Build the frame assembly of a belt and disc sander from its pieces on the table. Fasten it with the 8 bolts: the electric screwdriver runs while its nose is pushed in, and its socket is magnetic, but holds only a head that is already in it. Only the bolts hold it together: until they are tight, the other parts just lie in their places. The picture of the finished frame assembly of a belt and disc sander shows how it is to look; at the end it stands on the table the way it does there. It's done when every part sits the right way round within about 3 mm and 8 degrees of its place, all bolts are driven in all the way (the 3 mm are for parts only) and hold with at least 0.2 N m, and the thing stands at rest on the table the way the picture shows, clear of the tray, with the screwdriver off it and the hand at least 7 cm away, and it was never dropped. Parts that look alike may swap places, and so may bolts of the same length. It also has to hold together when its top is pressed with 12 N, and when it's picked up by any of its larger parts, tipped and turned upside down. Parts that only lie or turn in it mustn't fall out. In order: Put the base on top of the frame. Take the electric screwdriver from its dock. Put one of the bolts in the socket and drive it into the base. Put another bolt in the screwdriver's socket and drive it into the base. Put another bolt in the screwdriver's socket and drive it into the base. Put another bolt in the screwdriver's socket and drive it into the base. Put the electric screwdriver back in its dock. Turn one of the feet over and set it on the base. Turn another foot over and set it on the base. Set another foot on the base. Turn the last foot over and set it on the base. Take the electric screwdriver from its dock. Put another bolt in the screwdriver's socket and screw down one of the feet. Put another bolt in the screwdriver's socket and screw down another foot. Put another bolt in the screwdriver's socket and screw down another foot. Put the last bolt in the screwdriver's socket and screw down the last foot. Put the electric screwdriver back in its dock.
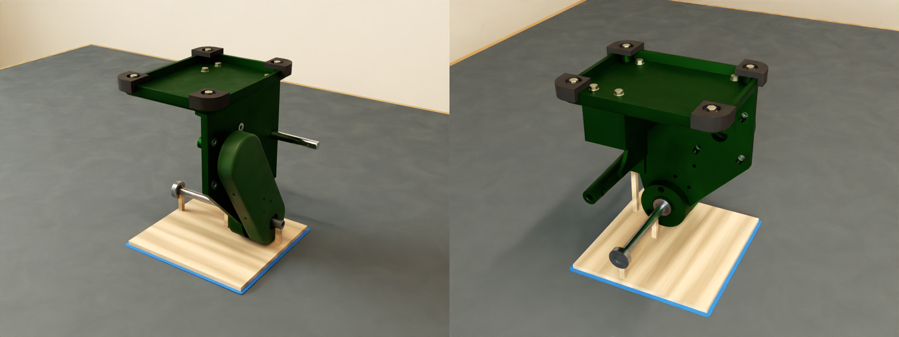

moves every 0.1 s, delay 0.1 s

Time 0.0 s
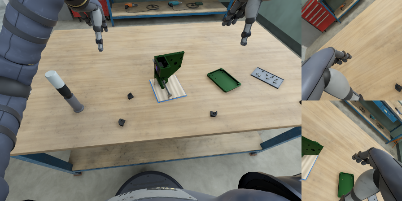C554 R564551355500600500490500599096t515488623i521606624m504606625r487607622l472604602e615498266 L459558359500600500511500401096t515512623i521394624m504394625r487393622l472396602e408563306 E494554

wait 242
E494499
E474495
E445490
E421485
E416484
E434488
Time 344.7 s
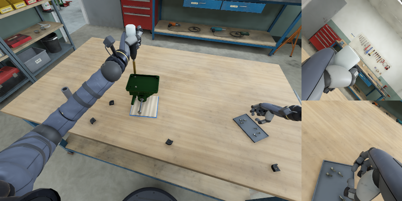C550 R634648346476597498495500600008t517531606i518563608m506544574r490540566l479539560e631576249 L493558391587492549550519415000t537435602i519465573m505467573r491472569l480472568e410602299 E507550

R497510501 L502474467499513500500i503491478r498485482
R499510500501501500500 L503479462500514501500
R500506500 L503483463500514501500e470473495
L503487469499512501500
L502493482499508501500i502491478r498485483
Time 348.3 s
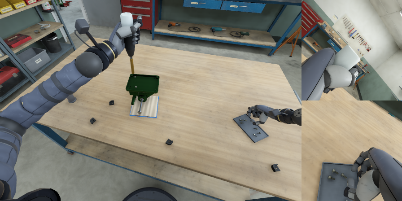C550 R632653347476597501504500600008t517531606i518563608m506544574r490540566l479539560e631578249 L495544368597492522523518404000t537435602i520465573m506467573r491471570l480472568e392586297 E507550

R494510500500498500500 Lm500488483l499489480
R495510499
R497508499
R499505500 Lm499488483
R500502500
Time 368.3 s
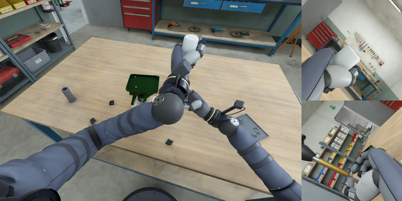C550 R523595335403479493493500600006t517532607i518562608m506543573r490540563l478539559e606615243 L538547342586491550550519416000t537435601i519465573m506467573r492472569l480472567e449610301 E507550

R508510501r500500502e500501496 L498499501
R511516502501500499500r500500502 L494499504
R508516508502498495500t500499500 L483498510e482497504
R500510516503496490500 L469498519
R494504522504496486500 L458498526m499488483e457494503
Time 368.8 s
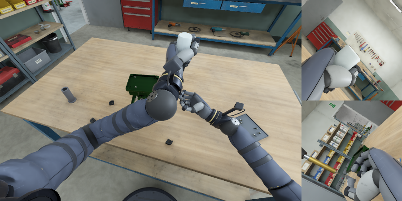C550 R526602338402484491491498600006t517532607i518562608m506543574r490540566l478539559e605615243 L532547345586491550550519416000t537435601i519465573m506467573r492472569l480472567e445609302 E507550

R490501523505495484500 L455499528r498484485
R488499524505494484500 L456500527e452490498
R487497524505495484500 L458502526
R487496523505495483500 L458504526499500500500e455489492
R486495522505495483500 L457507526m500488483
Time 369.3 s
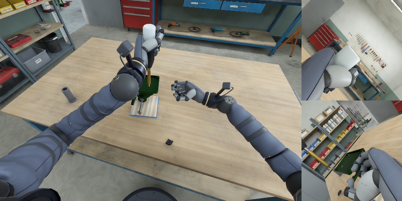C550 R521603350403514480479493598007t517531607i518562608m506543574r490540566l478539559e607606263 L509548360586491549550518415000t537435601i519465573m505467573r491472569l479472567e421606300 E507550

R485494523505495483500 L458510525
R484493522505494483500 L461514523e465492484
R484492522505495483500 L470517518t496492496
R484492522505495483500 L483518510
R484492521506494483500 L494516504
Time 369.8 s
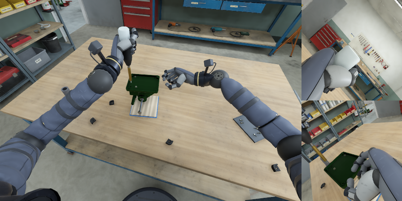C550 R513601363415546473467493594007t517531607i518562608m506543574r490540566l478539559e603592283 L489555373587491549550518415000t536435602i519465573m505467573r491472569l479472567e402602292 E507550

R484493521506494484500e480471531 L500511501r497485484
R483493521505495484500 L501506499
R482492521505495483500 L500502499t497491494m501488483
R481492520506495483500
R482491520506495484500 Lr498484484
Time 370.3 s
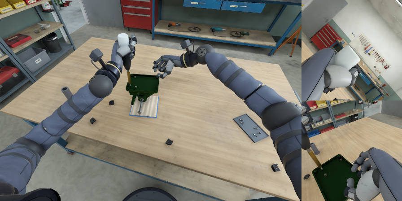C550 R504598375437572471454496589007t517531607i518562608m506543574r490540566l478539559e590577300 L489560373586491549550518415000t536435602i519465573m506467573r491472569l479472567e401605288 E507550

R485493516504496486500
R490495511503497490500
R494497506503498495500
R498498502502499498500 Lr498484484
Lm500488483
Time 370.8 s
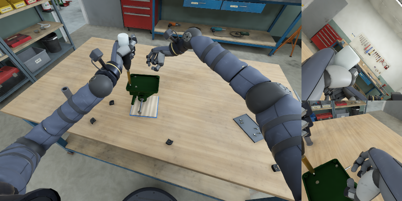C550 R499596382454585472448500586007t517531607i518562608m506543574r490540566l478539559e577566308 L489560373586491550550518415000t536435602i519465573m506467573r491472569l479472567e401605288 E507550

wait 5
Lt498492494
hold
Lr499484484
hold
Lt497492496
hold
hold
Lt497492495
Lr498484485
hold
Lm500488483
hold
hold
hold
Lr497484484
hold
hold
hold
hold
Li503491478
Lr498484484
hold
hold
hold
L501500499
L502502499
L503503499
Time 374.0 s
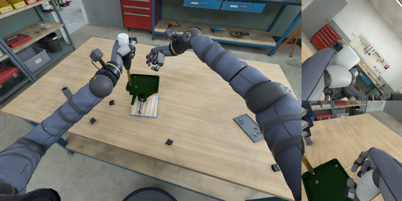C550 R499596382454585473448500586007t517531607i518562608m506543574r490540566l478539559e577566308 L489561373586491550550518415000t537435602i520465573m506467573r491472569l479472567e402606288 E507550

hold
L501500499i502491478
L500501499
L500502500
L500501500r498484484
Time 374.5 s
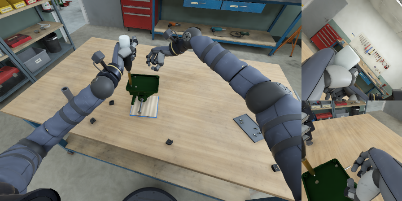C550 R499596382454585473448500586007t517531607i518562608m506543574r490540566l478539559e577566308 L489562373586491549550518415000t537435602i520465573m506467573r491472569l479472567e402607288 E507550

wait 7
Lr499484485
hold
L500499500l498489480
L500498500m499488483
L499497499r498484484
L498497499l499489480
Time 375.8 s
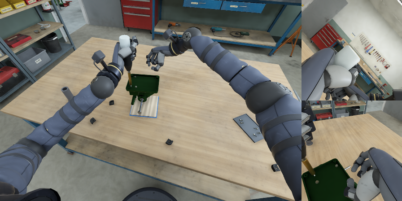C550 R499596382454585473448500586007t517531607i518562608m506543574r490540566l478539559e577566308 L489562373586492550550518415000t537435602i520465573m505467573r492472569l479472567e402606288 E507550

L498497499
Lm500488483
L500499499
L500502499
L500502499r498484484
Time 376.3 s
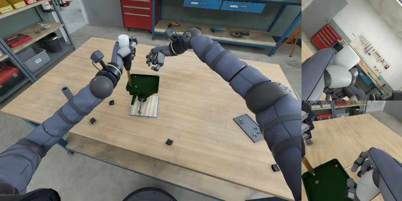C550 R499596382454585473448500586007t517531607i518562608m506543574r490540566l478539559e577566308 L489561373586491549550518415000t537435602i520465573m505467573r492472569l479472567e402606288 E507550

hold
Lt497493496
Lm500488483
Lr497484485
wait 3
Lt497492495
Lm501488483
hold
Lr498484484
L500501500
L500502501
L501501501r498484484
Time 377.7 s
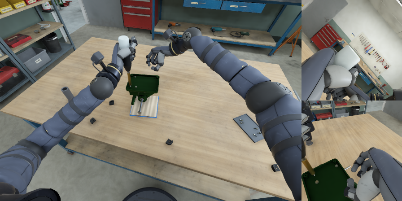C550 R499596382454585473448500586007t517531607i518562608m506543574r490540566l478539559e577566308 L489563373586491549550518415000t537435602i519465573m506467573r491472569l479472567e402607287 E507550

L501500500m500488483e497496502
L500501499
L500501499
L500501500
hold
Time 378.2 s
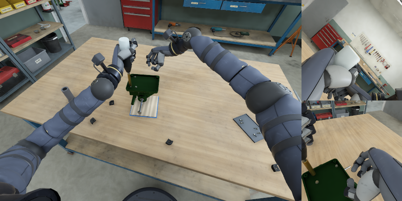C550 R499596382454585473448500586007t517531607i518562608m506543574r490540566l478539559e577566308 L489564373586492550550517415000t537435602i519465573m506467573r491472569l479472567e402607287 E507550

hold
hold
hold
hold
Ll499489479
Lm500488483
hold
hold
L500500499r499484485
hold
hold
hold
hold
Lr498484484
hold
hold
hold
hold
Lr497484485
Ll499489480
Lm499488483
hold
L500500500
hold
Lm500488483
hold
Lr498484484
hold
hold
Lm500488483
hold
hold
Lr498484484
hold
Li503491478
Lm501488483
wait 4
Lm500488483
Li502491478
R503501499t500498500i499502500 L501500500
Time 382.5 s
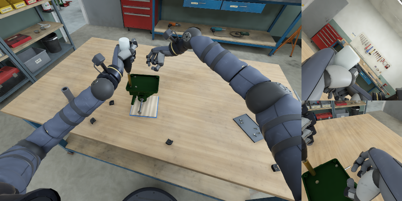C550 R499596382454585473448500586007t517531607i518562608m506543574r490540566l478539559e577566308 L489564373586492550550518415000t537435602i520465573m506467573r491472569l480472567e402607287 E507550

R507503497499501501500 L501501501
R517506493499501503500 L502502501
R528510489500501504500i500501500 L502503501
R537513485500502505500 L502503501m500488483
R543515482499503506500e543517474 L501503501
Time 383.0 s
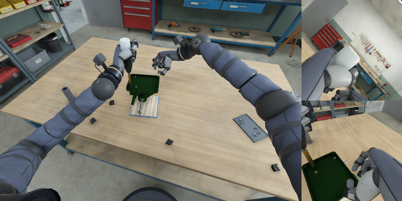C550 R508599378450582473450498587010t517529607i518564608m506543574r490540566l478539559e585570305 L489564374586493550550518415000t537435602i520465573m506467573r491472569l480472567e402607287 E507550

R546516481499503506500 L501503501
R547516481500504506500 Lt497493495
R546517481500505505500 L500503501
R546516481499505504500 Lr498484485
R546515481500506504500e531506464
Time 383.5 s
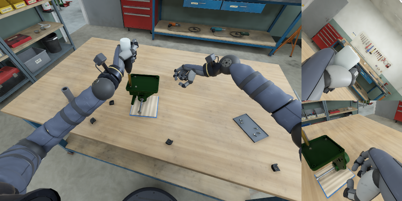C550 R533608367440577478458493590010t517529607i518565608m506543574r490540566l478539559e607580288 L489565374587493550550518415000t537434601i520465573m506467573r491472569l480472567e402607288 E507550

R546516481500507503500 L500503501
R545516481500508501500 Lm499488483
R545515480500508500500 L500503501
R545515480500508500500 L500503501
R545515480499509499500 L500503501t498493497
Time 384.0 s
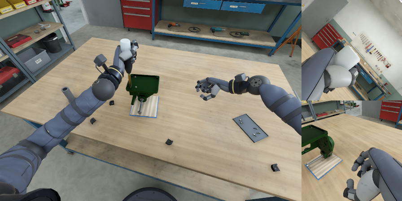C550 R558616357435575488472491596010t517529607i518565608m506543574r490540566l478539559e622582267 L489565374587493550550518415000t537434601i520465573m505467573r491472569l480472567e402607287 E507550

R545515480499509498500 L500503501m500488483
R545515480500509497500e517486467
R545516480499509495500 L500503501
R545515481499510494500
R544515481499510494500 L500503501t497492495
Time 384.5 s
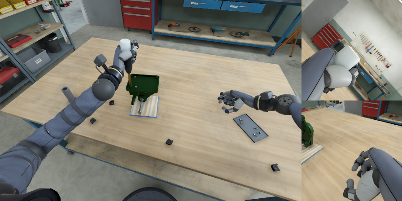C550 R586625345439579500491493599010t517529607i518565608m506543574r490540566l478539559e633574244 L489565374587493550550518415000t537435603i520465573m505467573r491472569l480472567e402607287 E507550

R544516480498510493500
R544516481498510492500 L500503501
R544517481497510491500
R543518481497510490500 L500503501t497492495m500488483l498489480
R542519482497510489500
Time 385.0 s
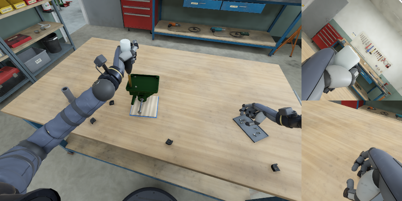C550 R609634335451587507508497600010t517529607i518565608m506543574r490540566l478539559e636567234 L489566374586493550550518415000t537435602i520465573m505467573r491472569l480472567e402607287 E507550

R541520482496509488500 L500503501
R540521483496509488500 L500504501l499489480
R536523485496509488500 Lt497492495
R529523488497507490500
R519521492498504493500 L501503502
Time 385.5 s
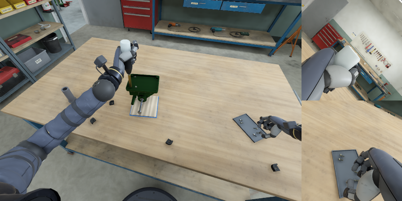C550 R632647325474596507526500597010t517529607i518565608m506543574r490540566l478539559e637561229 L489566374586493550550518415000t537435602i520465573m505467573r491472570l480472567e402608287 E507550

R508518497
R502512500
L500503501t497492494
Lr498485484
Lm501488483
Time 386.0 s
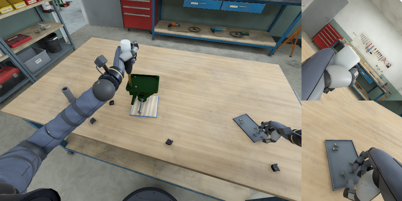C550 R635652324477597507527500596010t517529607i518565608m506543574r490540566l478539559e637564230 L489566374586494550550518415000t537434601i520465573m505467573r491472569l480472567e402608287 E507550

L500502501
L499500501t497493496
L499498501
L499498500
Lm500488482
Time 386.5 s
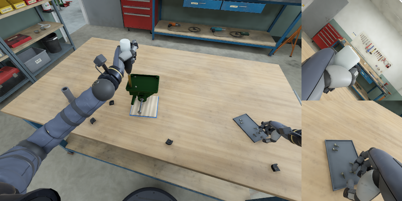C550 R635652324477597507527500596010t517529607i518565608m506543574r490540566l478539559e637564230 L489565374586493550550518415000t537434601i520465573m506467573r491472569l480472567e402607287 E507550

L499499500
hold
Lt497493496
hold
hold
Lt497493496
Lm500488483
hold
hold
Lr498484485
hold
hold
Ll499489480
Lm499488482
hold
hold
hold
hold
Lm500488483
hold
hold
hold
hold
hold
Lm501488482
hold
hold
hold
hold
Lt497492496
hold
Li502491478m500488483
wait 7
Lt496492494r498484484
hold
hold
Lt497492495
hold
Lm500488482
Lt497492496
hold
hold
Lt497492495
Ll500488480
hold
hold
Ll499489480
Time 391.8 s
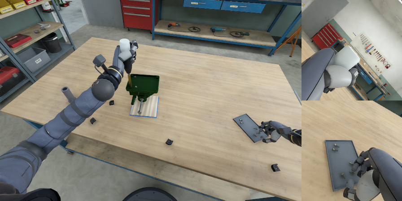C550 R635652324477597507527500596010t517529607i518565608m506543574r490540566l478539559e637564229 L489565373586492550550517415000t537435602i519465573m506467573r491472569l479472567e402608286 E507550

Lm499488483
hold
hold
Ll499489480
Lm500488483
hold
Lr498484485
hold
Lm500488483
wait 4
Lm501488483
Lt498492495
hold
Ll498489480
hold
Lm500488483
Ll499489480
R498502501
R497504501
R495507501 Lt497492495
R493510502
R494511502
